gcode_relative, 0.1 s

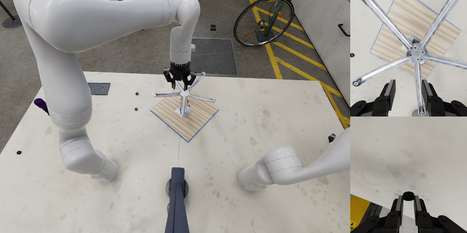R 207 -744 830, 14 -37 -92, 83 55 -9, 17. L 391 10 1020, -3 -1 -100, -16 -99 1, 42. Camera -93 4 1570, 51 3 -86, 6 -100 0

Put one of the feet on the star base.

T1 G91 G1 X9.3 Y13.8 Z6.5 A1.1 B1.5 C4.6 S0.0
T2 G91 G1 X6.8 Y13.0 Z7.8 A-0.6 B0.8 C-3.1 S42.1
